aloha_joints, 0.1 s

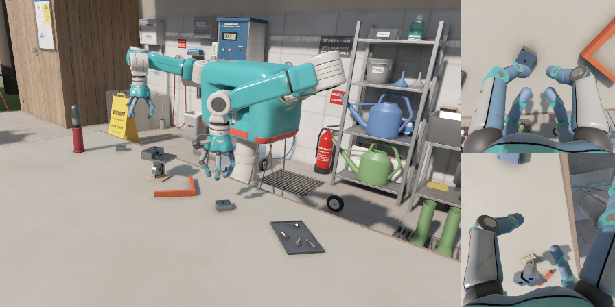R joints 85 71 -70 121 99 -88 -57, 395 -247 180, 0 1 -100, -58 81 1, 54, tips 0 -33 123, 96 0 109, 0 34 123, -96 0 108. L joints 94 73 -98 111 -82 68 12, 442 305 108, 1 -1 -100, 75 -66 1, 32, tips 0 23 123, 23 0 123, 0 -22 123, -23 0 123. Torso joints 375. Base. Camera 1041 986 470, -66 -69 -31, -73 68 6
[1.643, 1.276, -1.719, 1.932, -1.429, 1.193, 0.207, 0.25, 0.000, 0.023, 0.123, 0.023, 0.000, 0.123, 0.000, -0.022, 0.123, -0.023, 0.000, 0.123, 1.480, 1.240, -1.222, 2.115, 1.732, -1.532, -0.998, 0.43, 0.000, -0.033, 0.123, 0.096, 0.000, 0.109, 0.000, 0.034, 0.123, -0.096, 0.000, 0.108, 0.375, 0.000, 0.000, 0.000]

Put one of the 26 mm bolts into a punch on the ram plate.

[1.614, 1.393, -1.756, 1.931, -1.440, 1.170, 0.152, 0.25, 0.000, 0.023, 0.123, 0.023, 0.000, 0.124, 0.000, -0.022, 0.123, -0.023, 0.000, 0.124, 1.473, 1.238, -1.227, 2.115, 1.725, -1.527, -0.998, 0.43, 0.000, -0.034, 0.123, 0.096, 0.000, 0.108, 0.000, 0.034, 0.123, -0.096, 0.000, 0.109, 0.378, 0.000, 0.000, 0.000]
